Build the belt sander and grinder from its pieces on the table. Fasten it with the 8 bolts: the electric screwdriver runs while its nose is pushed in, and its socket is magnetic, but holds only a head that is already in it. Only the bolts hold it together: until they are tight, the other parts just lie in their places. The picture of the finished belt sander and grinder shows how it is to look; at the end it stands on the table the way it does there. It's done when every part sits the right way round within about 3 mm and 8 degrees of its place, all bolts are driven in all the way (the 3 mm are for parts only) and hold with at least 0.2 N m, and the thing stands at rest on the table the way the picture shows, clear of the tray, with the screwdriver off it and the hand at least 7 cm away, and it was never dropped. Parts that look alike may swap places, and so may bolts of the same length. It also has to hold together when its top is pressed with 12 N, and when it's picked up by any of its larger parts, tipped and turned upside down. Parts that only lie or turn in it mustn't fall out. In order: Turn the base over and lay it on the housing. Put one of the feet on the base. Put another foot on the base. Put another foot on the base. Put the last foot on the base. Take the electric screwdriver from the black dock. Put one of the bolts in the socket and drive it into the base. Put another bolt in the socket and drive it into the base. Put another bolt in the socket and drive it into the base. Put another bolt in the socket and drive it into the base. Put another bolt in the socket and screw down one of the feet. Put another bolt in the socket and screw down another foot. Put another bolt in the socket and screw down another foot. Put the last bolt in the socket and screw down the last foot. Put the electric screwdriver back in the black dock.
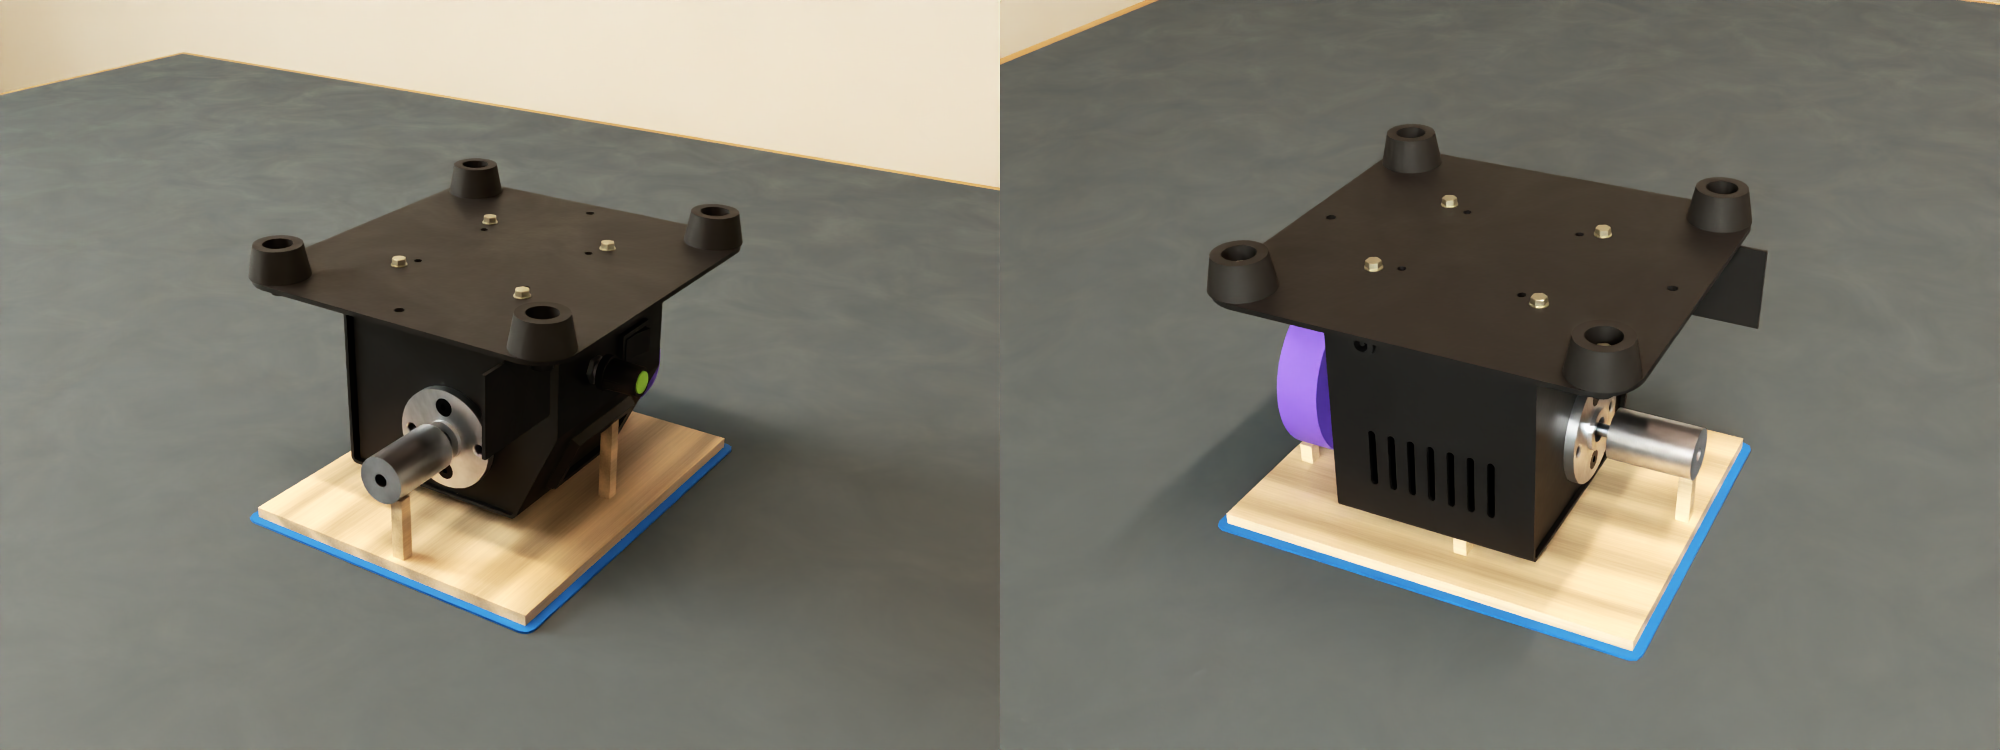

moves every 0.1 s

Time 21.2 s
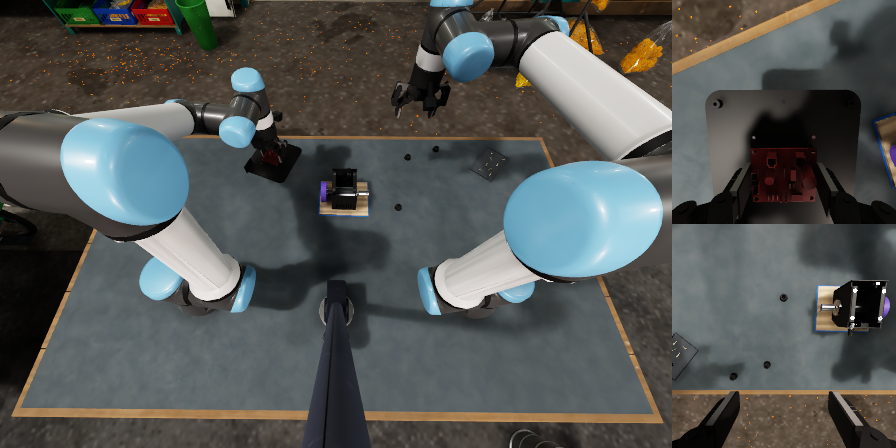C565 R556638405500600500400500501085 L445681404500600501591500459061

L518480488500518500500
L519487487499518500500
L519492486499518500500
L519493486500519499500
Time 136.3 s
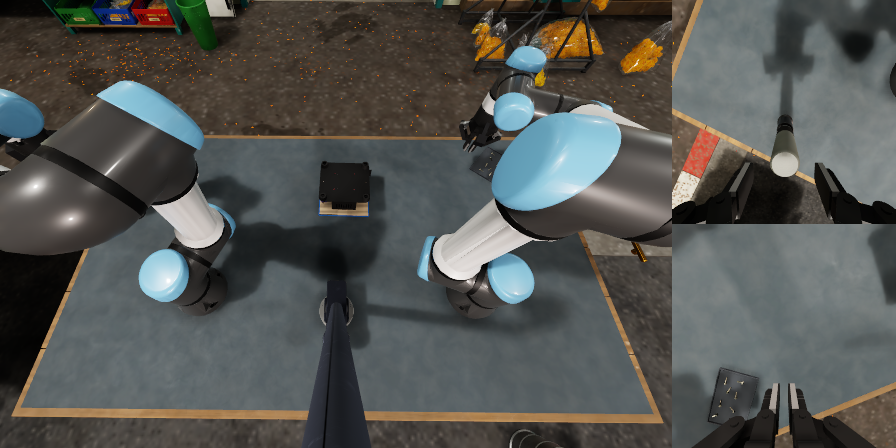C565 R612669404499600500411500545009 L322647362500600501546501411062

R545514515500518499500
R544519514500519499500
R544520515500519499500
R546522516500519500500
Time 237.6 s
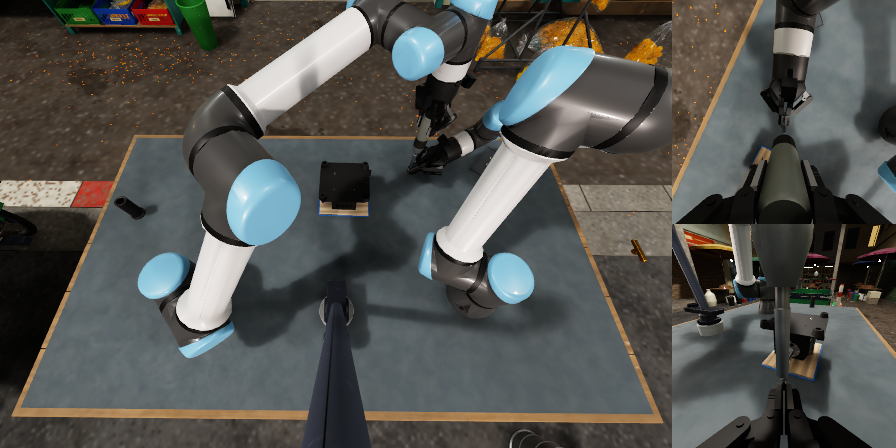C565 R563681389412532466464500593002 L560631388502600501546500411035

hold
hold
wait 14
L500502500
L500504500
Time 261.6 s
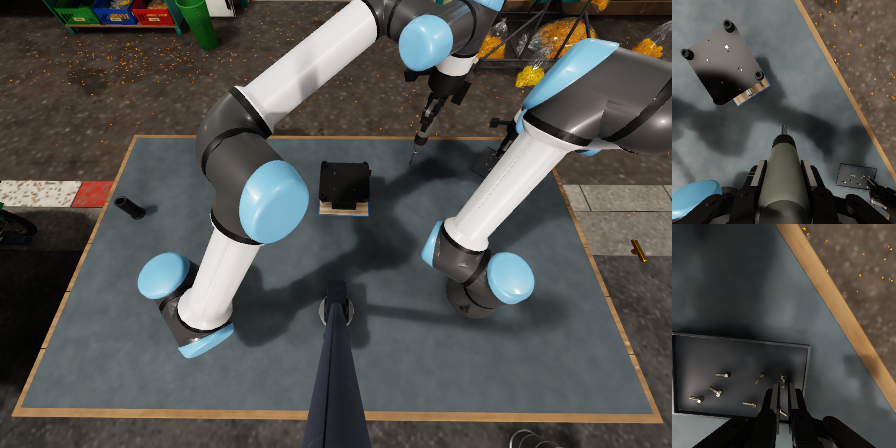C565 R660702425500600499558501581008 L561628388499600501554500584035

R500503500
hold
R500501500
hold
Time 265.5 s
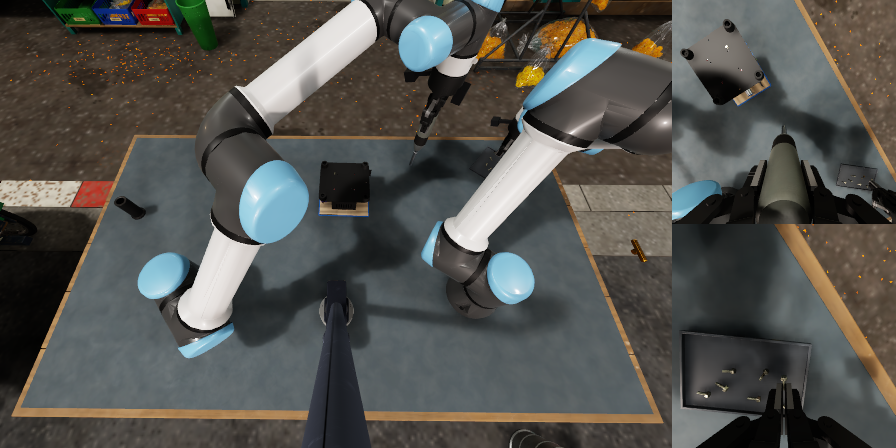C565 R659700425499600499558501581001 L561629388499600500554500584035

R474484491498493511500 L499500500
R469491489497491514500
R466496487496490516500 L499500500
R465497486496490516500
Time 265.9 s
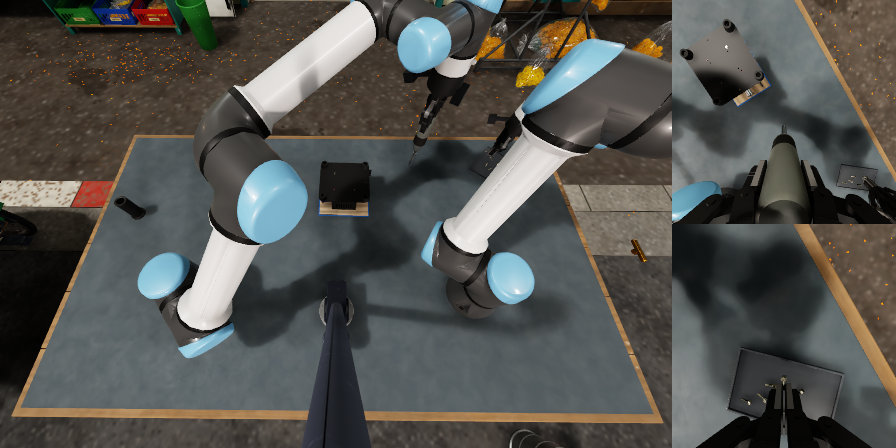C565 R648695421483599496547512587001 L560629388499600500554500584035

R465496486496491516500 L499500500
R465495486497491516500
R464494487498490516500 L499500499
R465492487498490516500
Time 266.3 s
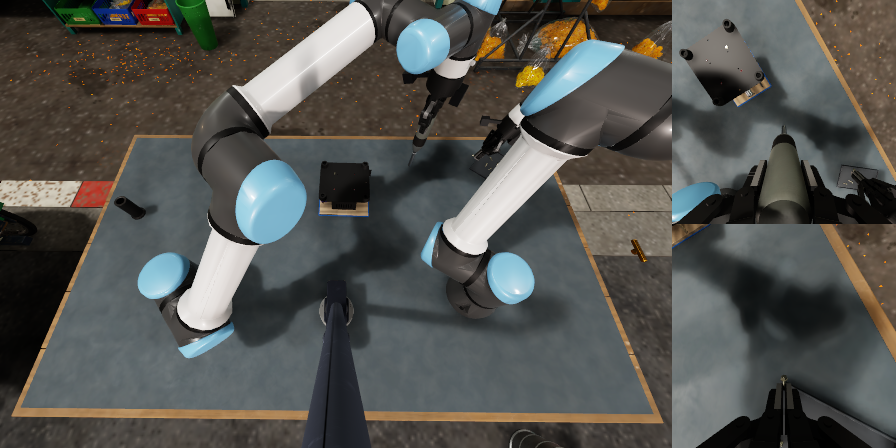C565 R631693414461591487528526593001 L560630388499600500554500584035

R466493488498491517500 L499500499
R466495489499492518500
R465497488500492517500 L499500500
R464496488501492517500
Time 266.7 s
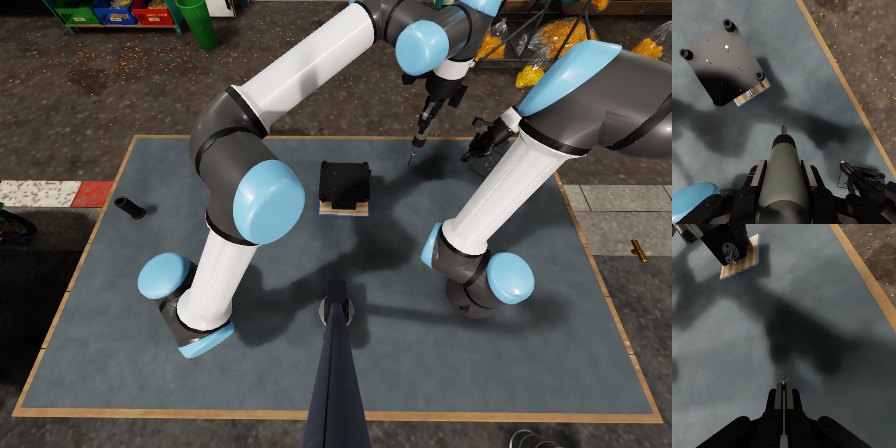C565 R618690409445581480511531594001 L560630388499600501554500584035

R464494487501492518500
R464493487500493518500
R465494487501493517500 L500500500
R465495488502493518500 L500501500
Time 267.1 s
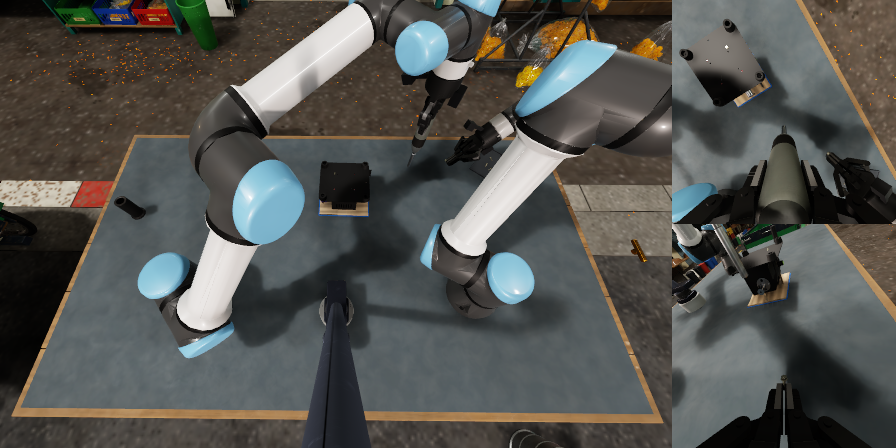C565 R600687403428564473491529595001 L560630388499600501554500584035

R466495488502494518500
R467495488502495518500 L501500500
R466496487502495518500
R467497488503496518500 L500501500
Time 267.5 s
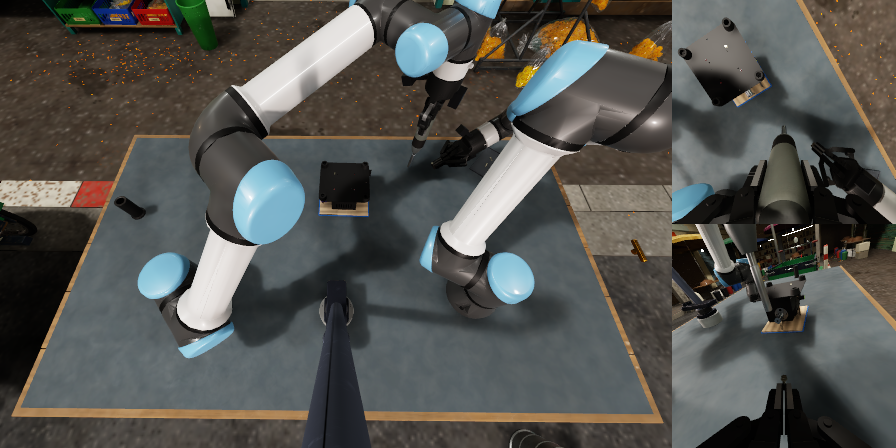C565 R585685398416545469476522595001 L560631388499600500554500584035

R466497488503496518500 L499500500
R467496488503497519500
R468496488503497518500 L499499500
R468496488503497517500 L499500500
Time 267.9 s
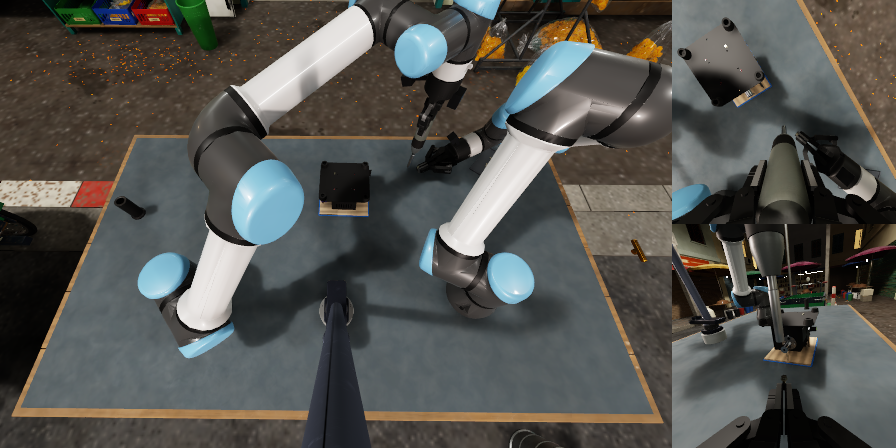C565 R573684393409526466468511594001 L559631388499600501554500584035

R473496490503497515500 L499500500
R482497493502498511500
R490499496501499507500 L500500500
L500501500
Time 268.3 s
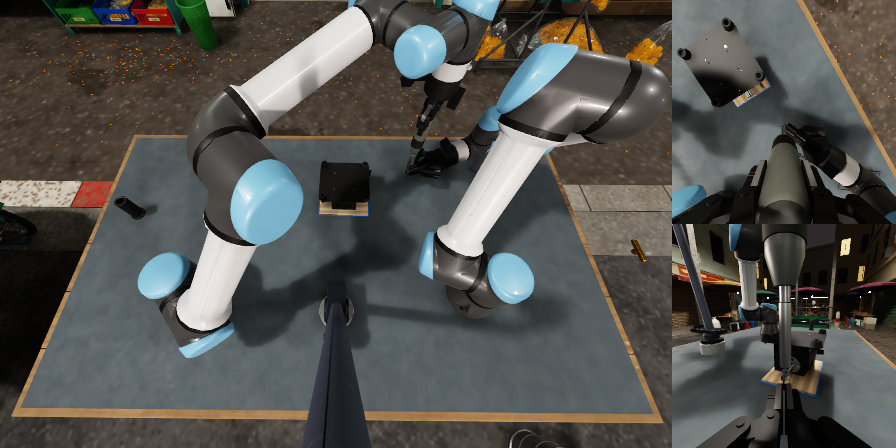C565 R562682389407509463463500593001 L559632388499600501554500584035

R500499500
hold
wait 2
R500500500
hold
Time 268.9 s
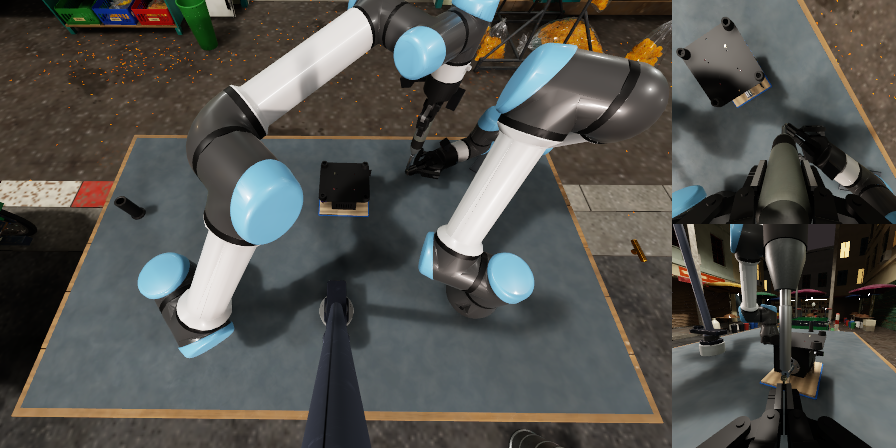C565 R562682389407508463463500593001 L559632388499600501554500584035

hold
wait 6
L501500500
L502504500
L502506500
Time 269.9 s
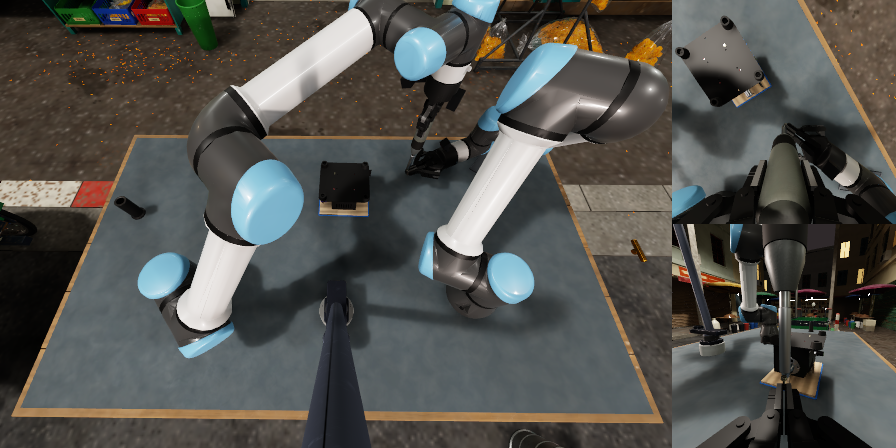C565 R562682389407508463463500593001 L560633388499600501554500584035

L501505500
L500502500
L501502501
L500502502
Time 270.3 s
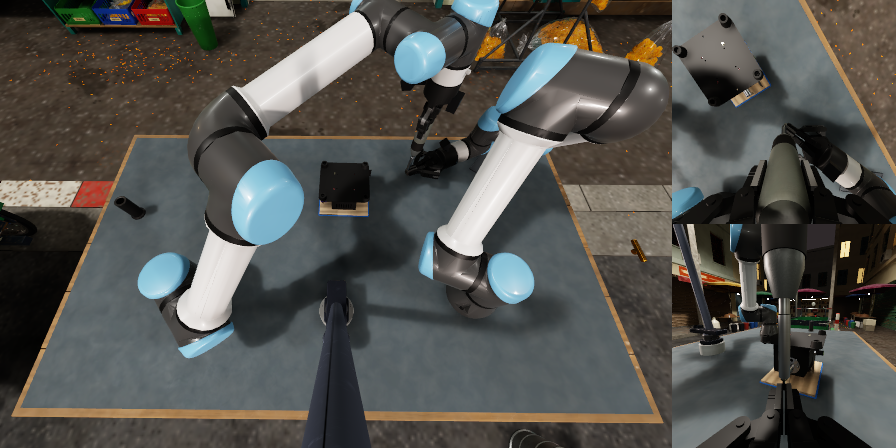C565 R562682389407509463463500593001 L560634388499600500554500584035

L499501502
L497500500
L498501498
L499500498
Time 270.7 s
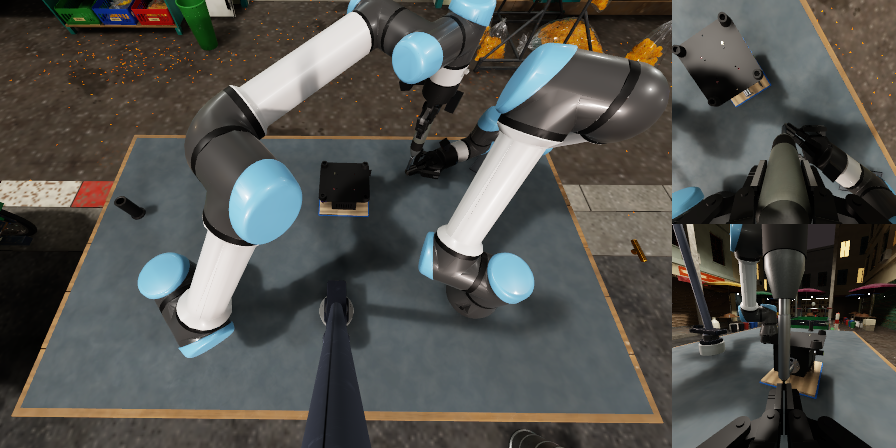C565 R562682389407509463463500593001 L559635388500600500554500584035

L501500498
L501500499
L502500500
L502501502
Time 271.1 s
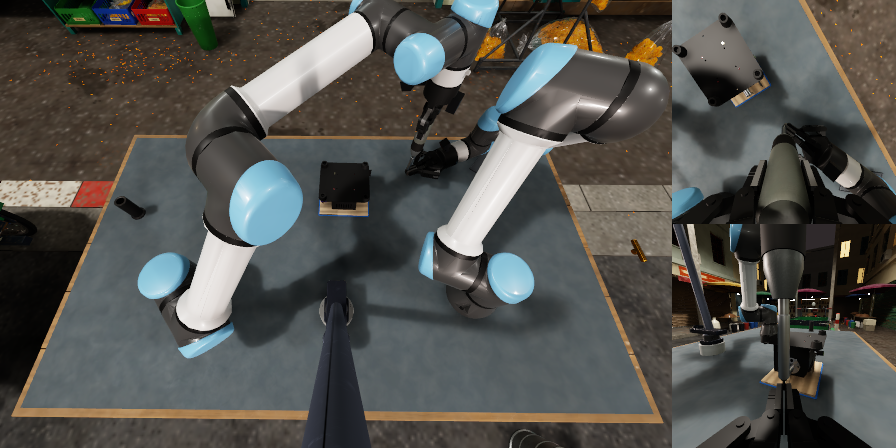C565 R562682389407509463463500593001 L560634388499600501554500584035

L501501503
L499501503
L498501502
L498501500
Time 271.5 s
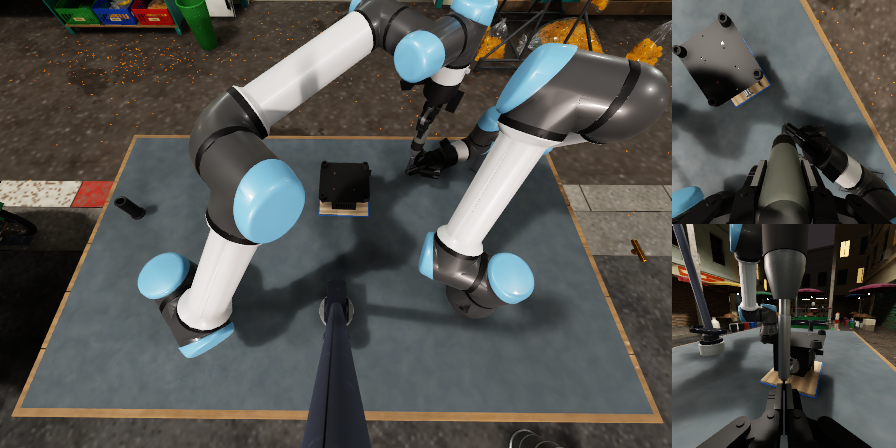C565 R562682389407509464463500593001 L560635389499600500554501584035

L498501498
L499501498
L500501499
L501500501500507501500
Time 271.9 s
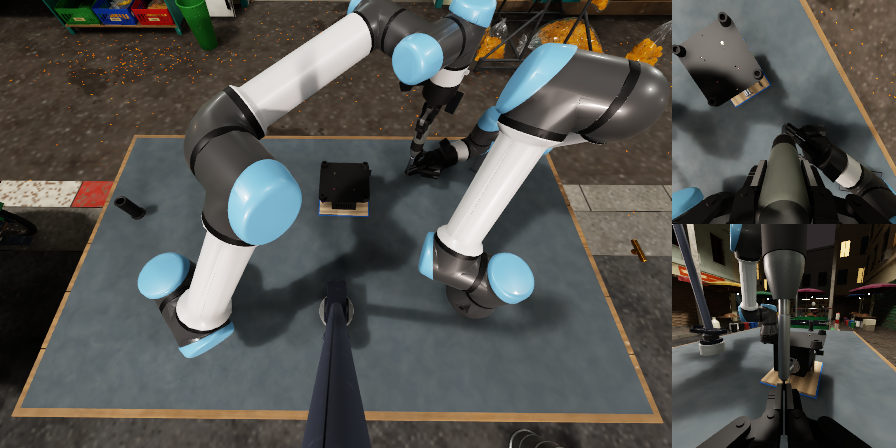C565 R562682389407509463463500593001 L559635388500600500554500584035

L501500500500525501500
L501501499500540500500
L501501499500546500500
L501500500500546500500
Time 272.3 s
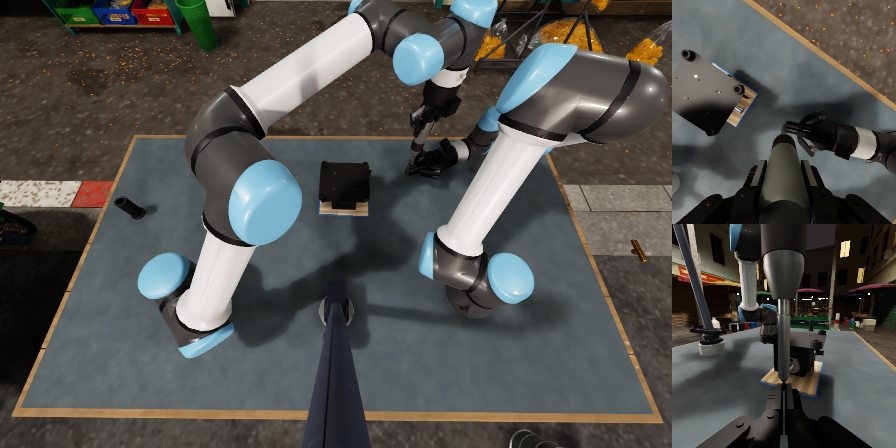C565 R562682389407509463463500593002 L560635388500600501588500547035

L500500500500546500500
L500500500500546499500
L500501500500547499500
L500500500500546499500
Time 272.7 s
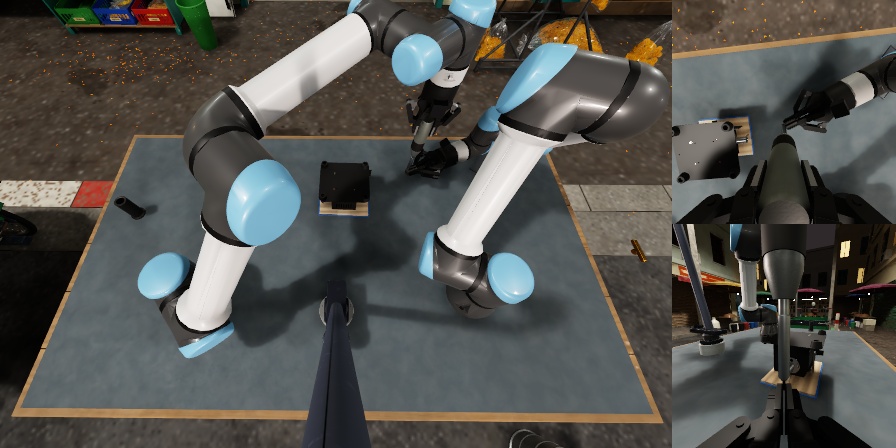C565 R562682389407509463463500593002 L560635388500600501598500479035

L500500500501546499500
L500500500501547499500
L500501501500546500500
L500499501500539500500
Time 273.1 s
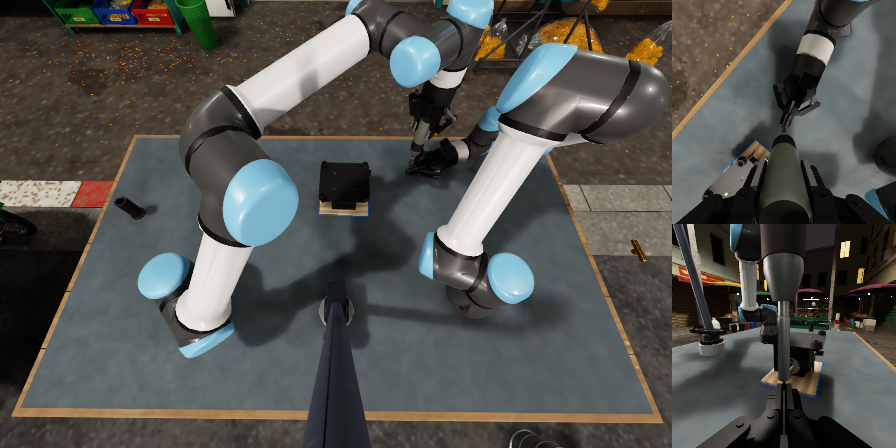C565 R562682389407509463463500593002 L559635388501600501562500421035

L500499501500521499500
L500498501501506499500
hold
hold
hold
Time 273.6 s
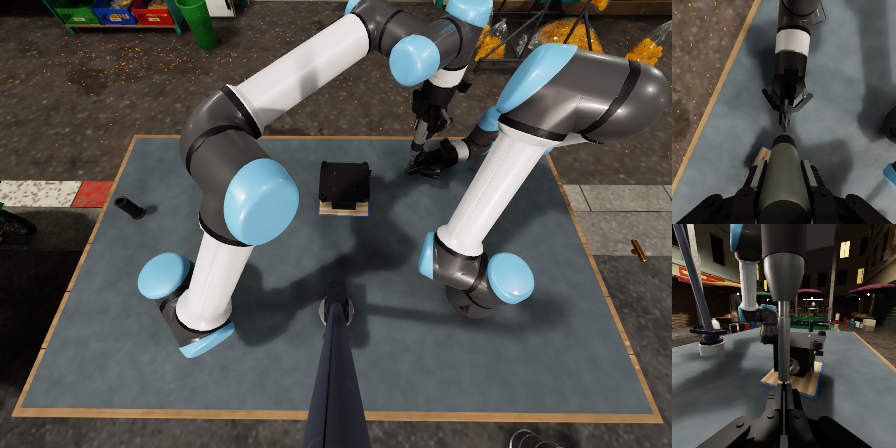C565 R562682389407508463463500593002 L559635388502600501546500411035

hold
hold
hold
hold
hold
hold
hold
L500498500
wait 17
R500501500500500500514
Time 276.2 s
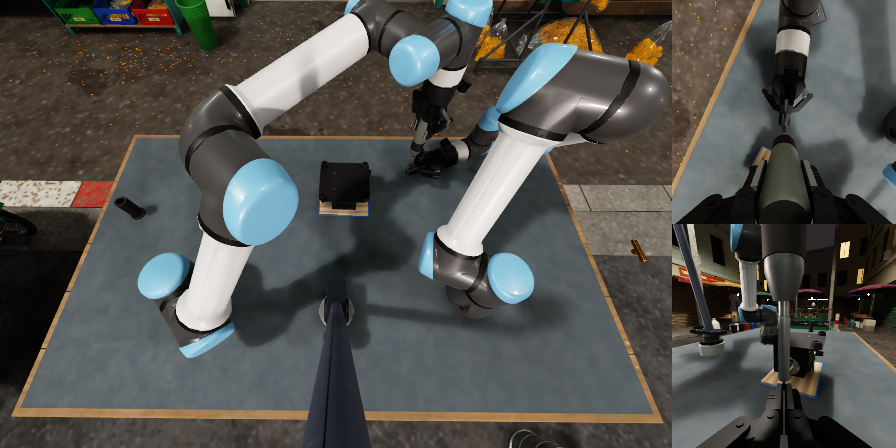C565 R562682389407508463463500593002 L559635388502600501546500411035

R500501500500500500503 L500499501
hold
R505499502
R513498505500500499500
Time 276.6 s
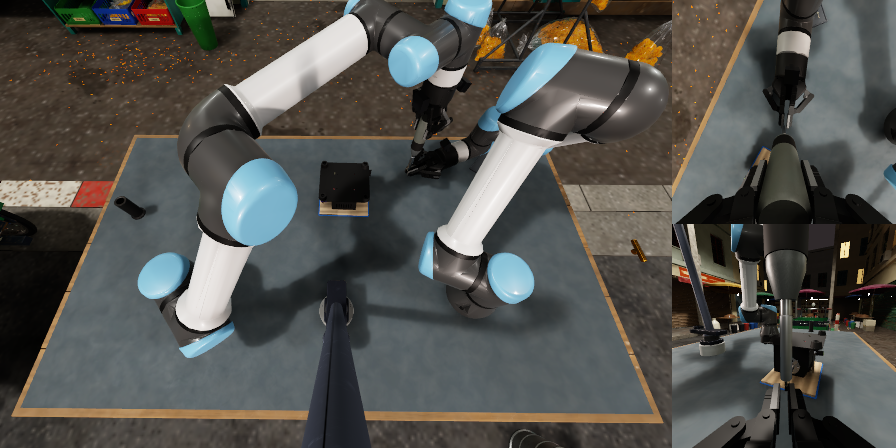C565 R563682389407508463463500593008 L559635388502600501546500411035

R522499508498501496500 L497497498
R529502509496502492500 L494495496
R531503510494504487500 L489494495
R528504510493504484500 L485494494
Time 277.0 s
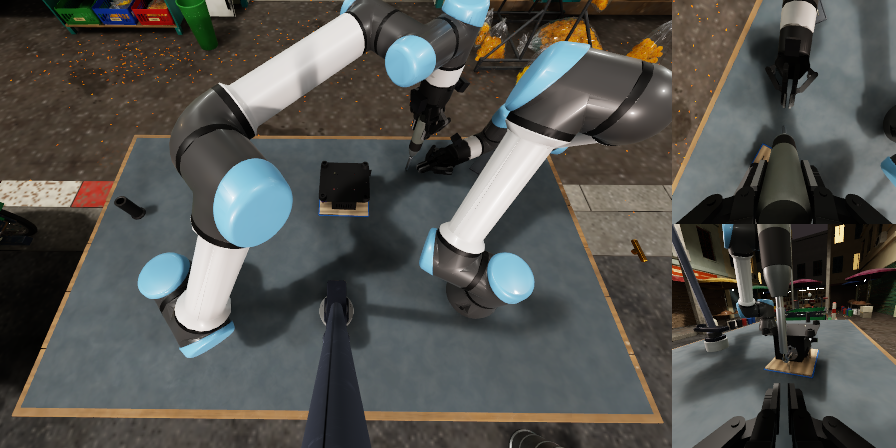C565 R575683393408517466467510594008 L557634387502600501546500411035

R525505509493504484500 L481493493
R525506509492504483500 L478492491
R523506508492505483500 L475492490
R523504507493505483500 L472492489
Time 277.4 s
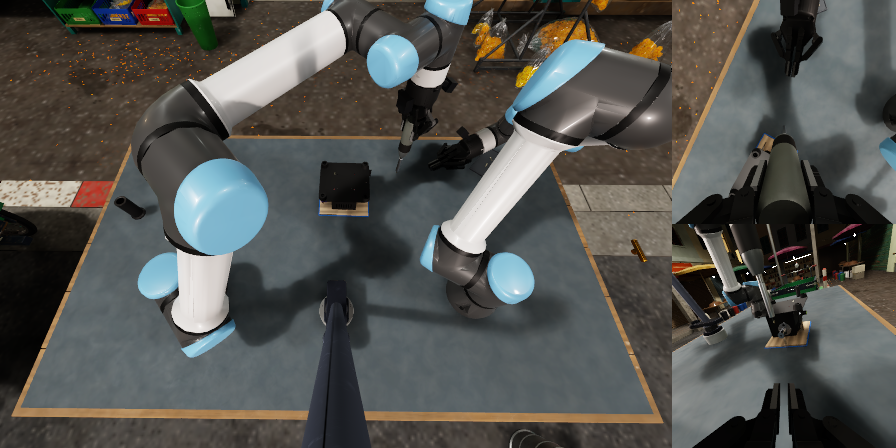C565 R584685397411533468476526594008 L549631384503600501546500411035

R523505508493506483500 L471493488
R524505509493506483500 L471494487
R525505509494506484500 L472494487
R526505508494507484500 L472493487
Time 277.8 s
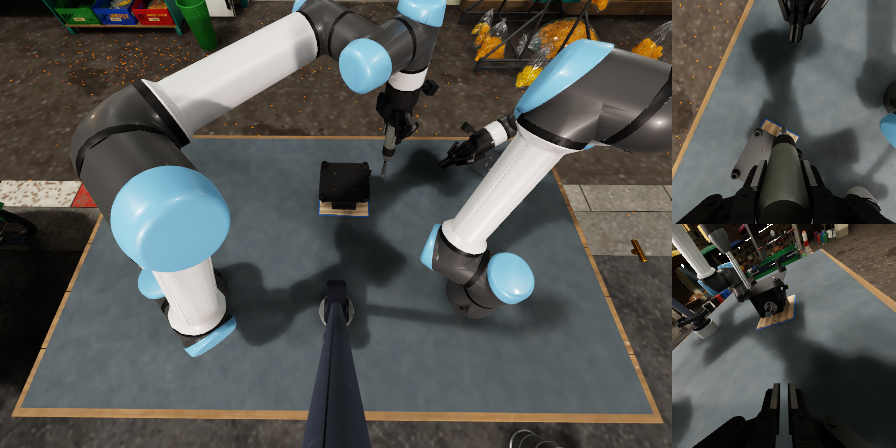C565 R596687401420553472495541591008 L535629378503600502546500411035

R526505507494508484500 L472494488
R526506507495509483500 L472494488
R524506508495509484500 L474496489
R524505509495510484500 L475498489
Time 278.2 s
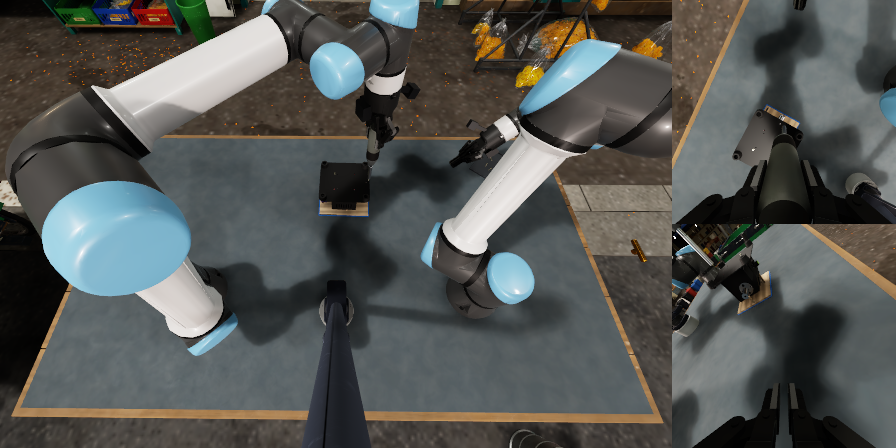C565 R606689404429566476514547587008 L524627373503600502546500411035

R525505510496510484500 L477499490
R525505509497510484500 L480498491
R525506509497511485500 L486501494
R524505510497512485500 L492504497
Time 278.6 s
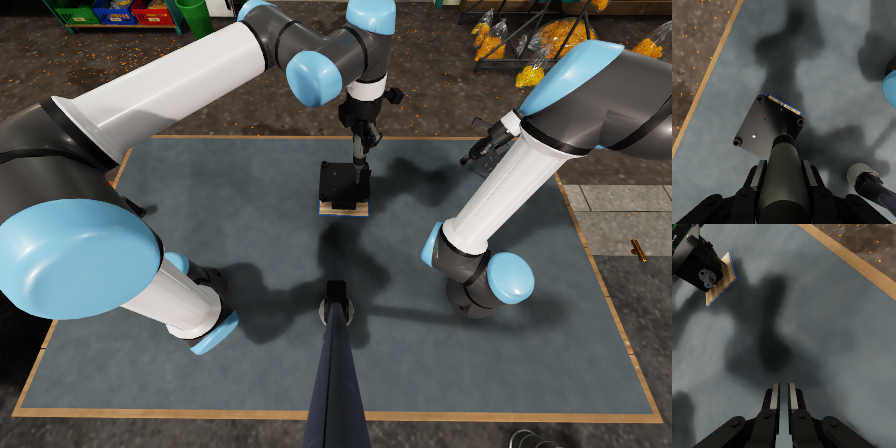C565 R619692408444581482540546579008 L514627369503600502546500411035

R524506509498512485500 L496506499
R524506508498512485500 L498506499
R526506508499512485500 L499506499
R527506508500512486500 L500506499
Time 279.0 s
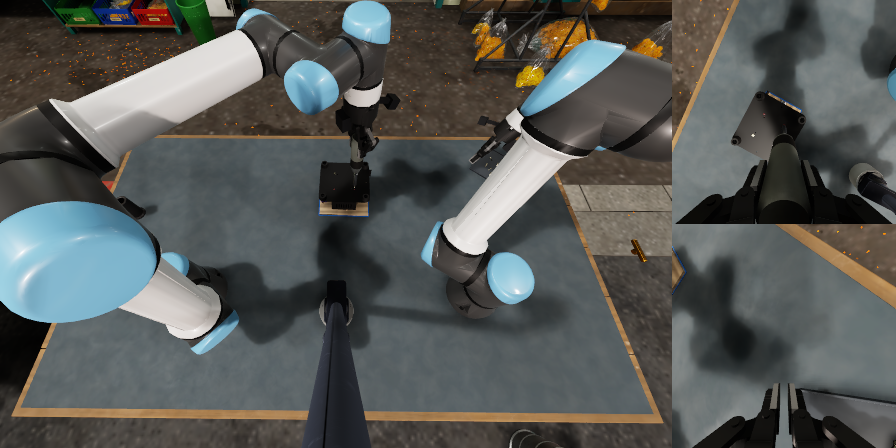C565 R628694412458590487561539569008 L513630369502600502546500411035

R527505507500513486500 L500504499
R526505506500513486500
R525504507501513486500
R525504508502513486500
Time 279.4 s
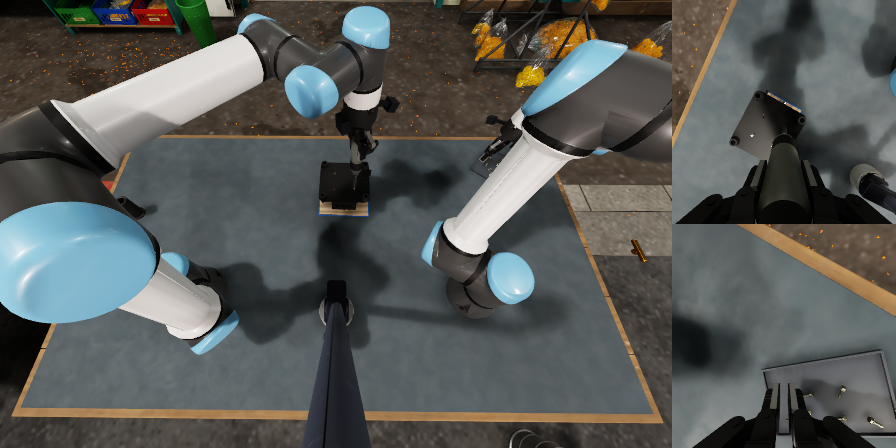C565 R640696415475596493579525556008 L513632368502600502546500411035

R525504508502513486500
R524505508501513487500
R521504507501512488500
R516503506501509490500
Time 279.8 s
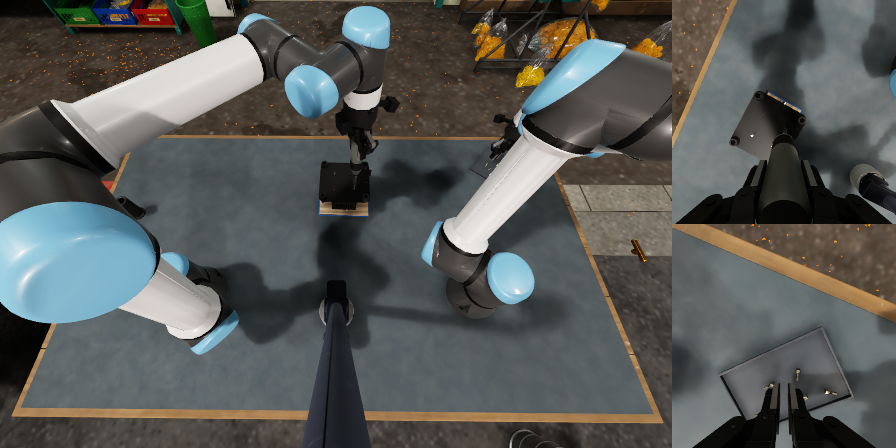C565 R651698418492600498592508539008 L513632368502600502546500411035

R509502503501505494500
R503502501
hold
hold
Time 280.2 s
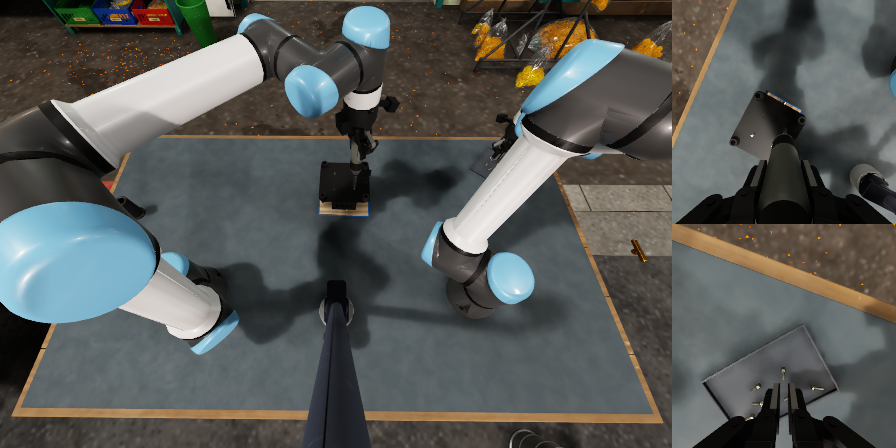C565 R654698419499600500595501533008 L513632368502600502546500411035

hold
hold
hold
hold
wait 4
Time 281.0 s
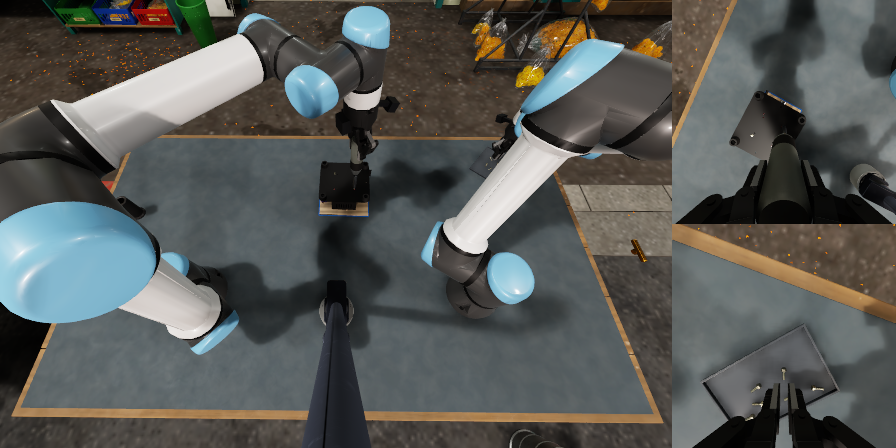C565 R654698419499600500594501533008 L513632368502600502546500411035

hold
hold
hold
hold
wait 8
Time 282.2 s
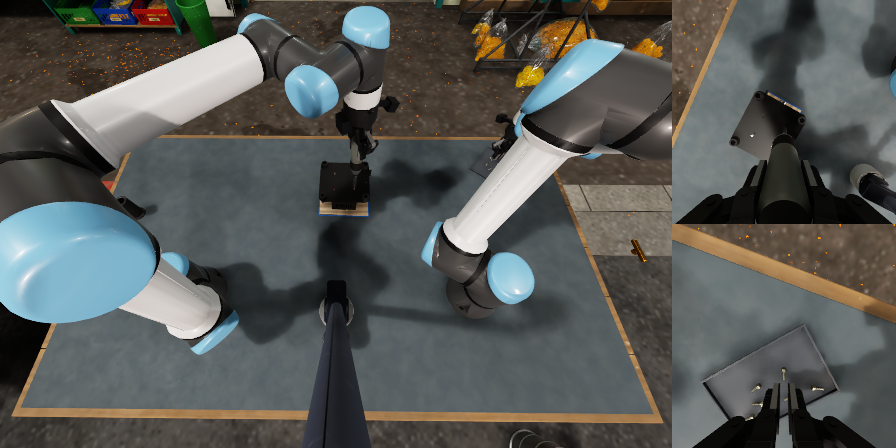C565 R654698419499600500594501533008 L513632368502600502546500411035

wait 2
L500501500
L501503501
L501503501
hold
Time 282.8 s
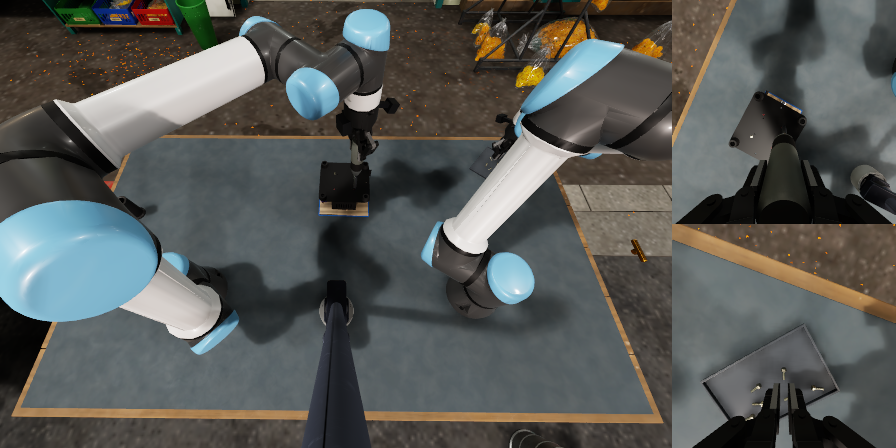C565 R654698419499600500594501533008 L513633369502600501546500411035

L500500500
L499500500
hold
hold
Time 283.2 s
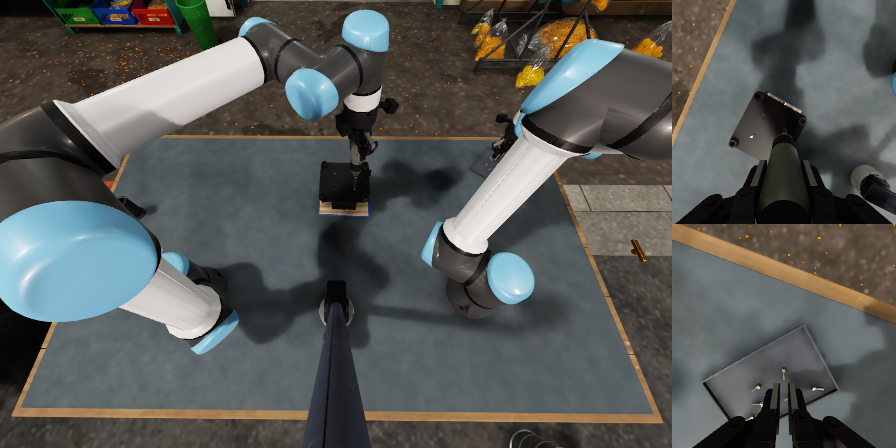C565 R654698419499600500594501533008 L513633369502600502546500411035

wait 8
L500499500
L501497500
L501496500
L500497499
L500499499
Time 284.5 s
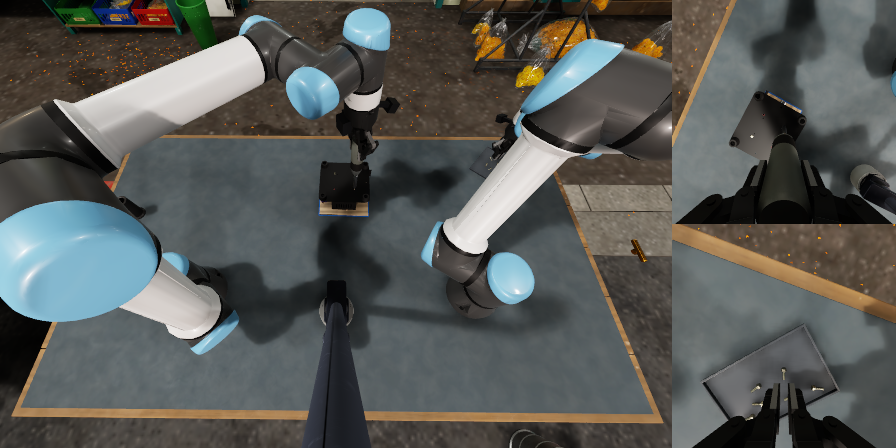C565 R654698419499600500594501533008 L513633369502600501546500411035

L500501500
L499502500
L499502500
hold
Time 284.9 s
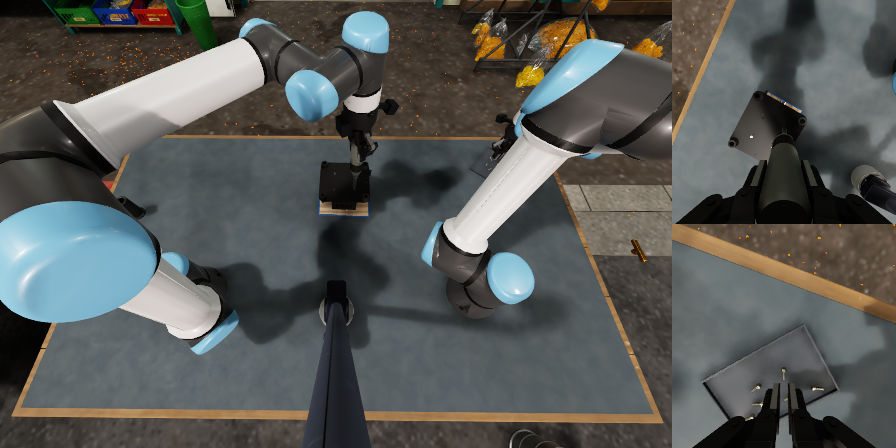C565 R654698419499600500594501533008 L513634369502600501546500411035

hold
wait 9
L500500500
L500502500
L500503500
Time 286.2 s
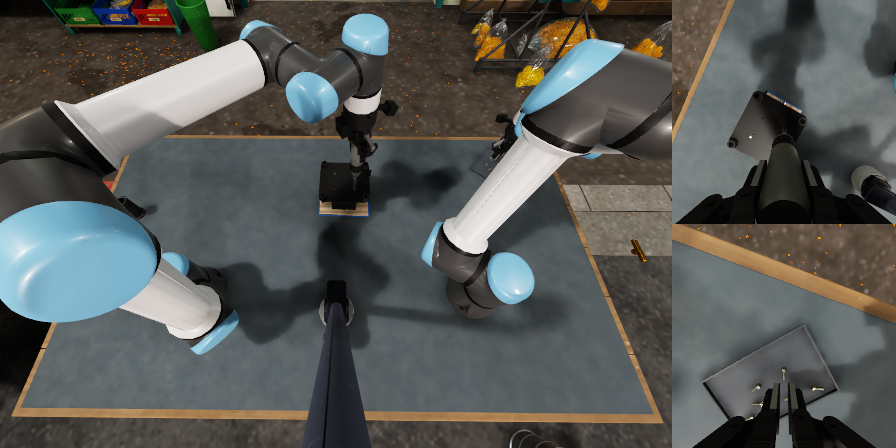C565 R654698419499600500594501533008 L513635369502600501546500411035

L500504500
L500504500
L500504500
hold
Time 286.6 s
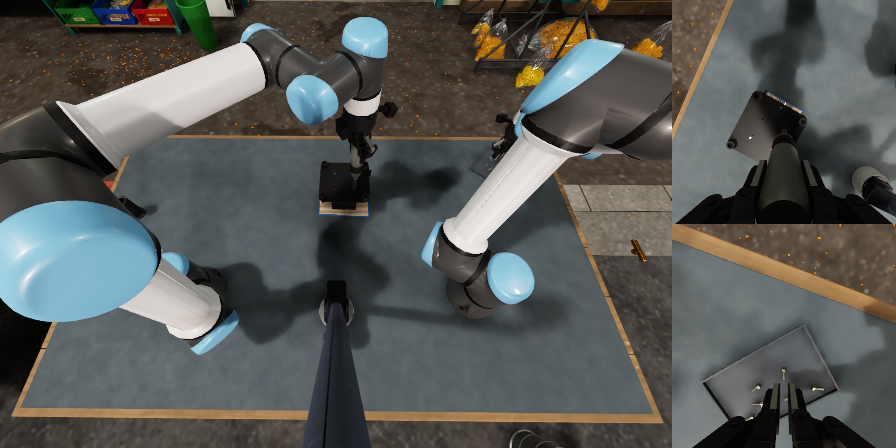C565 R654698419499600500594501533008 L513636369502600502546500411035

hold
L500503500
hold
hold
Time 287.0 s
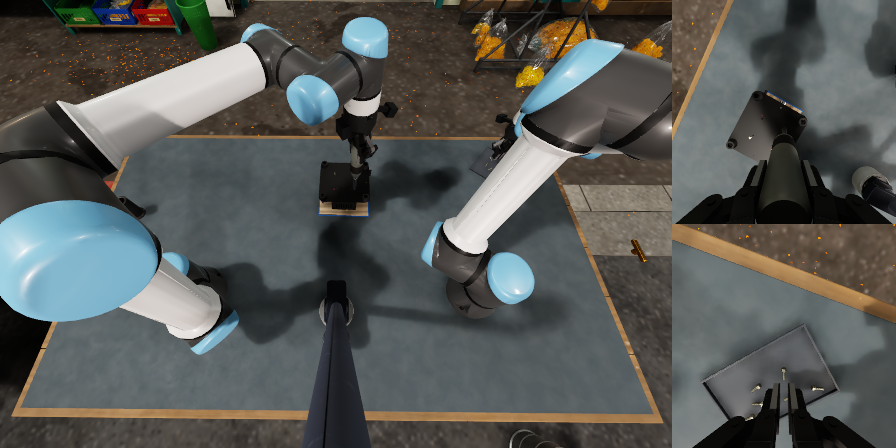C565 R654698419499600500594501533008 L513636369502600501546500411035

L500503500
hold
hold
L500503500
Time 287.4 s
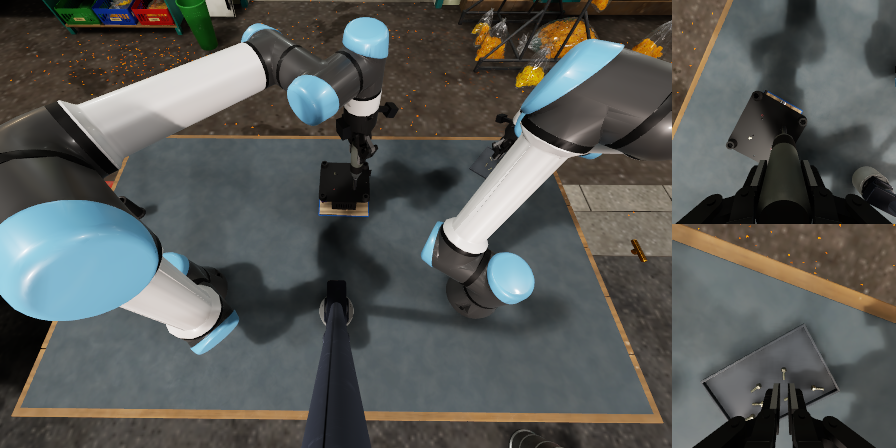C565 R654698419499600500594501533008 L513636369502600501546500411035

hold
L500503500
hold
hold
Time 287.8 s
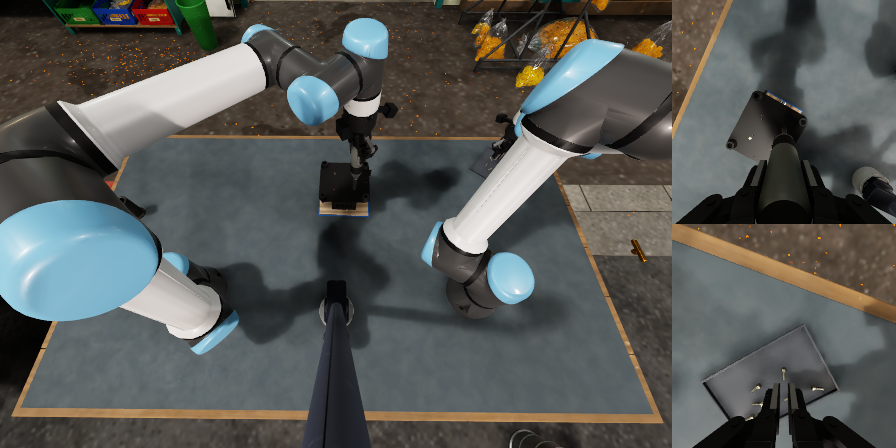C565 R654698419499600500594501533008 L513636369502600501546500411035

L500503500
hold
L500503500
hold
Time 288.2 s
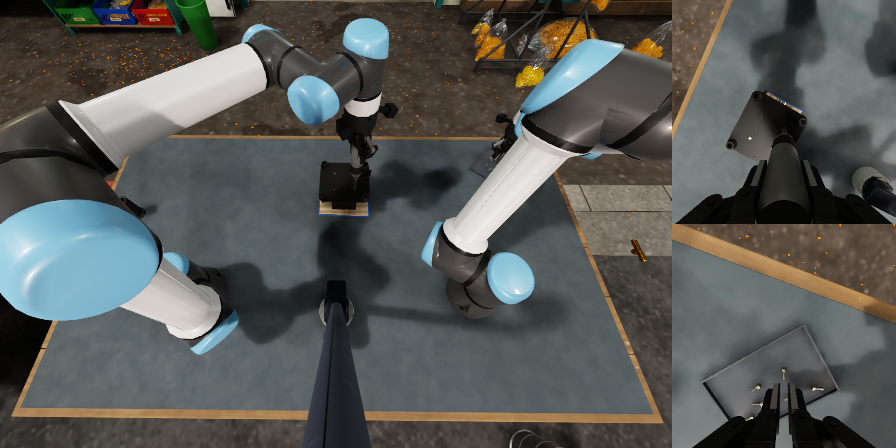C565 R654698419499600500594501533008 L513636369502600501546500411035

L499503500500500500500
hold
hold
L500504500
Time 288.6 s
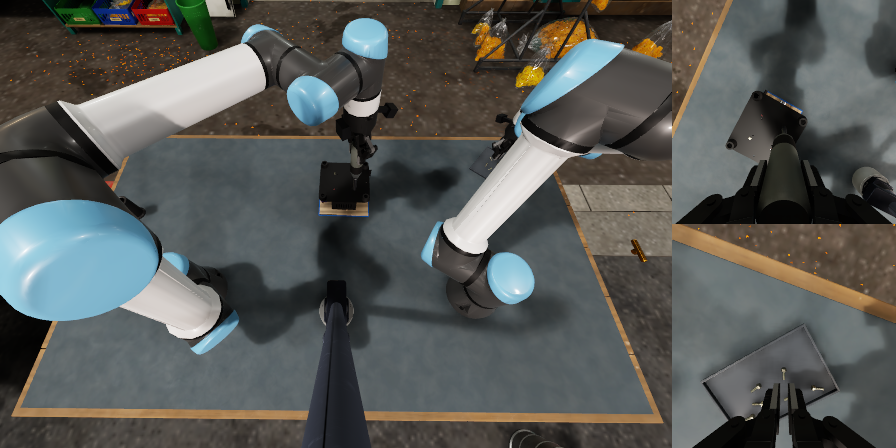C565 R654698419499600500594501533008 L513637369502600501546500411035

hold
hold
hold
hold
